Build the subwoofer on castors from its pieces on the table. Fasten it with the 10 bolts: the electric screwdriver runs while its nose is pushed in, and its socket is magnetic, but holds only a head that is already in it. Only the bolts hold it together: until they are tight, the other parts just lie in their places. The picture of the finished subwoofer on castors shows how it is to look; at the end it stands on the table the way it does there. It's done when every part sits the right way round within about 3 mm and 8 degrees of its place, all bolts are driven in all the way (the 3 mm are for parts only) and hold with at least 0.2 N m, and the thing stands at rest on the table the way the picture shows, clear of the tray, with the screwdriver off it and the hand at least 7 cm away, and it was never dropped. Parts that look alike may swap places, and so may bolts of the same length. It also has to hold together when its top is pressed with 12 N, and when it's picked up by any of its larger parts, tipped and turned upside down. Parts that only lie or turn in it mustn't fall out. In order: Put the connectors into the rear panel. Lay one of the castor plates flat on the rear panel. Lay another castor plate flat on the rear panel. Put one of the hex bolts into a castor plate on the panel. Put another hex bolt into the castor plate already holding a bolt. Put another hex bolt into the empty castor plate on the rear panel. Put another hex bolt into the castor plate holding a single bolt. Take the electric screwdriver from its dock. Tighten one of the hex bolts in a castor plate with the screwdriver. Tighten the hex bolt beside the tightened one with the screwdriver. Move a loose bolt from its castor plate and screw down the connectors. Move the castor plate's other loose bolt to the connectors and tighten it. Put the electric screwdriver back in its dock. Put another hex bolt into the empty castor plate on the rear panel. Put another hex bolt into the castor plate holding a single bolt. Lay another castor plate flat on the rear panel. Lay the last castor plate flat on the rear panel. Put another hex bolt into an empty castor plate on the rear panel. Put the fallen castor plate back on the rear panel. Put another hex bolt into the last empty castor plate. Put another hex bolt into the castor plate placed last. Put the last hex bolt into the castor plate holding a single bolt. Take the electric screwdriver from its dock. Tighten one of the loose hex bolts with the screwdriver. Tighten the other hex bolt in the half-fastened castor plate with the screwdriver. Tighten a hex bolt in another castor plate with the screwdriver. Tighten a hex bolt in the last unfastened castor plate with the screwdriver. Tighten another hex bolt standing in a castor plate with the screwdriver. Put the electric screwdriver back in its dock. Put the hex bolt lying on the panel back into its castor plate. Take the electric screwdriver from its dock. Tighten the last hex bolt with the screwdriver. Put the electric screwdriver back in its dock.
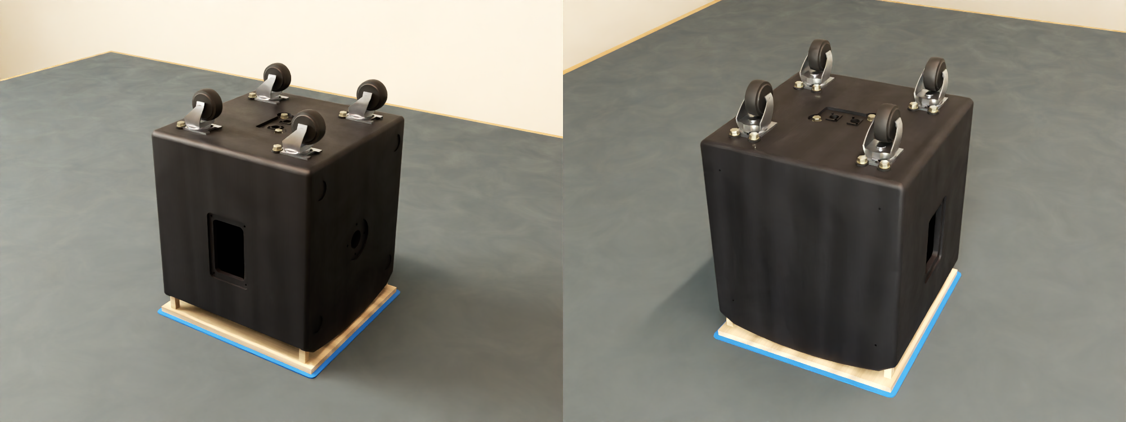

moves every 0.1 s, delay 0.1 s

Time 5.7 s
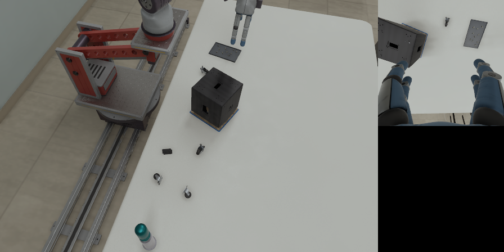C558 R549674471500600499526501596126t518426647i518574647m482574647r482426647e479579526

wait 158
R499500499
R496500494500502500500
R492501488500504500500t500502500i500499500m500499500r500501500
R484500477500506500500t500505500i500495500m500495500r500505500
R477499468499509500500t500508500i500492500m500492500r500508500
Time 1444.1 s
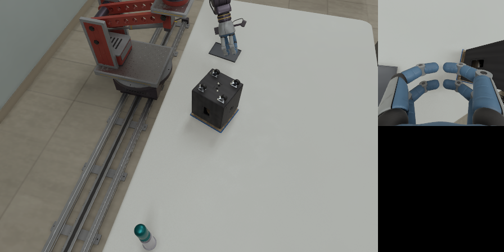C558 R547722489525581447480451415007t519489631i518512631m482511630r482489630e505592566

R515518535510475513500
R518517537512473512500
R520516538513471510500
R519516538513470507500
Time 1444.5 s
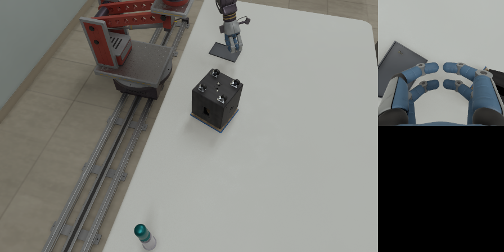C558 R554730505524592469522464410007t519489631i518512631m482511630r482489630e509593567

R517516536513471505500
R515516534512473503500
R513517529511476502500
R511519524509480500500
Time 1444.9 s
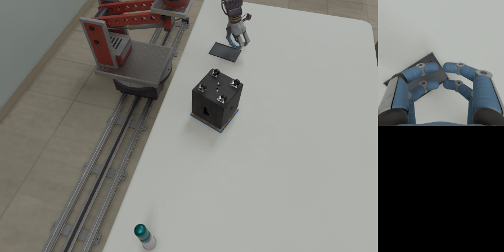C558 R560737521525597495559481422007t519489631i518512631m482511630r482489630e514596565

R508519517507486499500
R504517510504492499500
R501514504
R501510502
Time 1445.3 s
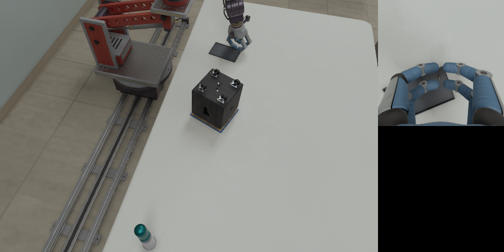C558 R563745527525597508572487432007t519489631i518512631m482511630r482489630e519601560

R501505501
R500502500
hold
hold
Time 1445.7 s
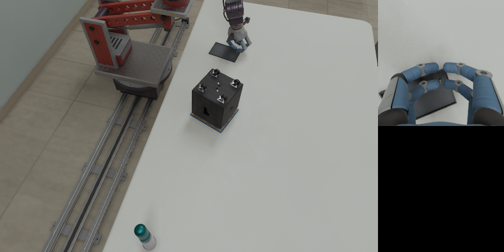C558 R563747528525597508572487432007t519489631i518512631m482511630r482489630e520603559

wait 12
R500501501500499501500
R500503501500498501500
R500505501
R500505500500498500500
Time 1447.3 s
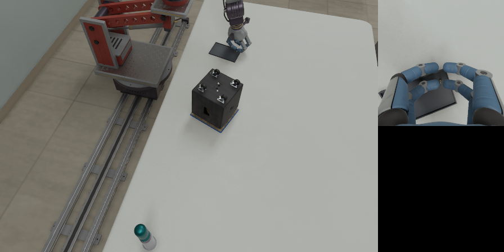C558 R563747528524597508573488433007t519489631i518512631m482511630r482489630e520603559

R500505500
R500504500
hold
R500501500
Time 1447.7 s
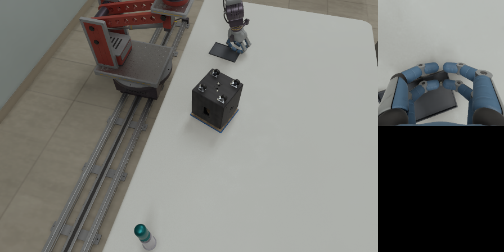C558 R563749528524597508574488434007t519489631i518512631m482511630r482489630e521605558

R500501500
hold
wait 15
R499500500
R499500500500499499500
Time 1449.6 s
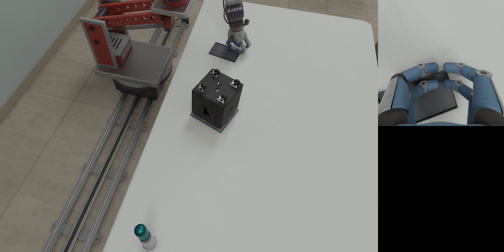C558 R563750528524597508574488434007t519489631i518512631m482511630r482489630e521605557

hold
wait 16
R500501500
hold
hold
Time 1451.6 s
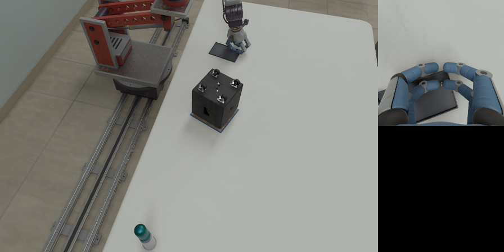C558 R563750528524597509575487435007t519489631i518512631m482511630r482489630e521605557

Rt500504500i500497500m500497500r500502501
Rt500505500i500495500m500495500r500504501
Rt500505500i500495500
Rt500504500i500495500m500498500r500504501
R500501500t500500499i500498499m500498499r500502499
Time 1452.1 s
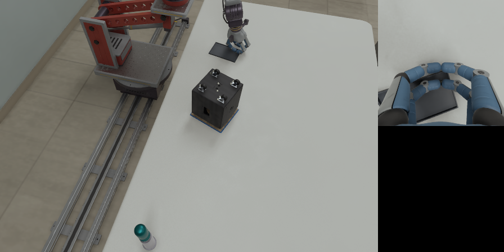C558 R563750528524597509575487435000t519494631i518508631m482509631r482491631e521605557

Ri500499498m500498498
hold
hold
hold
hold
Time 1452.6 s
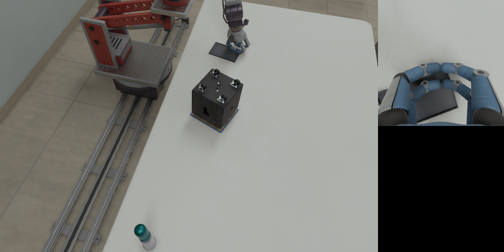C558 R563750528524597509575487435000t519493630i518507630m482509631r482491630e521605557

hold
hold
hold
hold
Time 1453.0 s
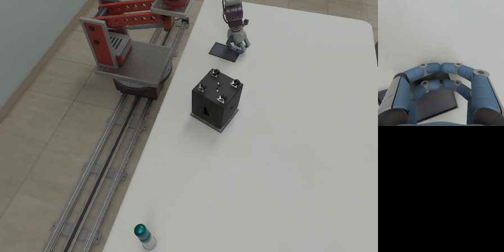C558 R563750528524597509575487435000t519493630i518507630m482509631r482491630e521605557

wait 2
R500500500
R500499500
R500497500
R500496500
R500497500
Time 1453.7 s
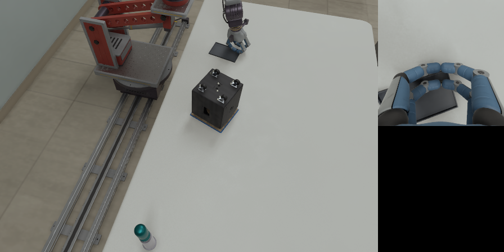C558 R563749528524597509575487435000t519493630i518507630m482509631r482491630e521605557

hold
hold
hold
hold
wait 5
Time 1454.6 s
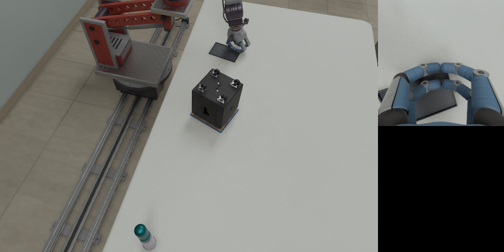C558 R563748528524597509575487435000t519493630i518507630m482509630r482491630e521604558

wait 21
R500498500t500502499i500497499m500496498r500504498
R500495500m500495498
R500489500i500497499
R500482499i500497499
R500474500i500497498
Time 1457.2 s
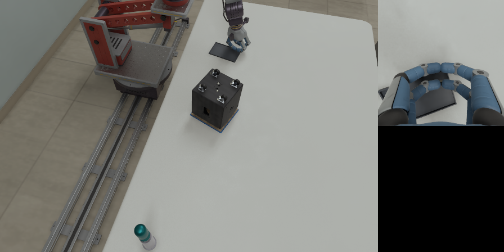C558 R563746528524597509575487435000t519493630i518507630m482508631r482491630e520603559

R500467500
R499460500
R498453499
R498448499
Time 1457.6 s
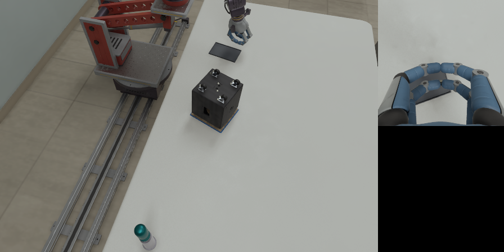C558 R563733528524597508575487435000t519493630i518506630m482508631r482491631e514595566

R499447500
R500448500
R500449500
R498454495501501499500
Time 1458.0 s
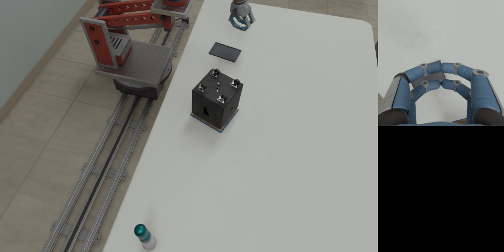C558 R562711528524597508575487435000t519493630i518506630m482508631r482491631e505587578

R493462489503502497500
R489472479504504494500
R485482471505505492500
R481491463506507490500
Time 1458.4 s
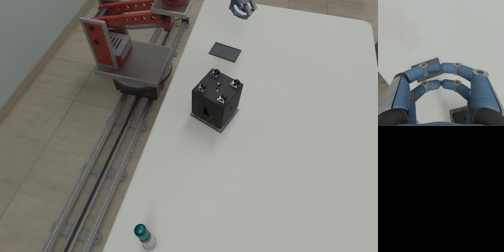C558 R560695523529595510572486432000t519493630i518506630m482508631r482491631e498583583

R478496456508508489500
R475498453508508488500
R475498452508508487500
R475497452507509487500
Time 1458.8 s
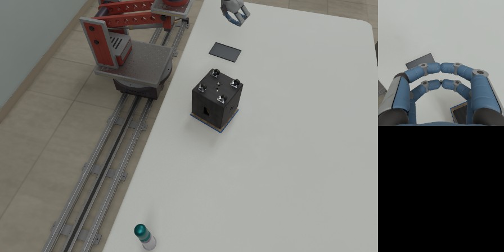C558 R551692506544588516562483423000t519493630i518506630m482508631r482491631e494587571

R474497452508509488500
R474496452507508488500
R476498453507508488500
R476498453507508488500
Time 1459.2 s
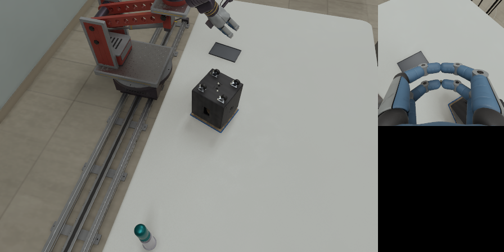C558 R541690486561577519549483415000t519493630i518506630m482508631r482491631e488595555

R474498452507508488500
R473498451507509487500
R473501452508509487500
R473503453508509487500
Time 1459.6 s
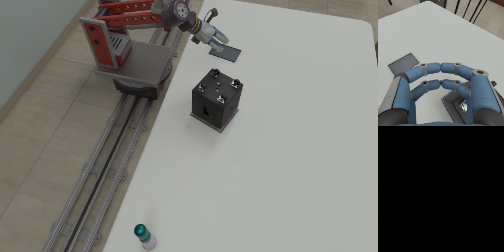C558 R531688466575563519536485408000t519493630i518506630m482508631r482491631e480608539

R474503456508509487500
R474501457508509487500
R474500456508509487500
R476502456507509488500
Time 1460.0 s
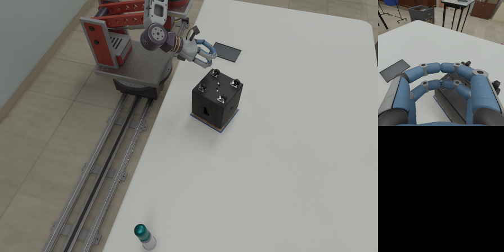C558 R521688447587546516522491403000t519493630i518506630m482508631r482491631e471626525

R479506460506508489500
R484511467505506491500
R489518475504505493500
R494520483502503495500
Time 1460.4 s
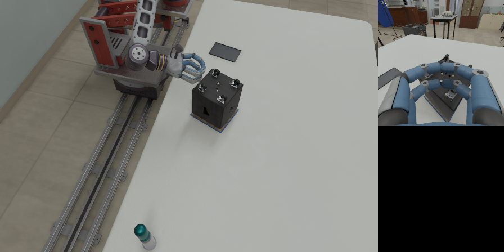C558 R512690430594532510511498401000t519493630i518506630m482508631r482491631e464648515

R497519491
R500513496
R500505499
hold
